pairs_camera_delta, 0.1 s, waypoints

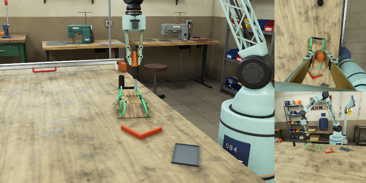R -16 -170 1555, 2 99 15, 99 -4 14, 33. Base. Camera 547, 1 -95 -30

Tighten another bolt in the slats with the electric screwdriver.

position x=+2 y=+0 z=-9 rotation rx=+1.6 ry=+0.0 rz=+0.0 grip=-32 | base forward=+0 left=+0 turn_left=+0.0
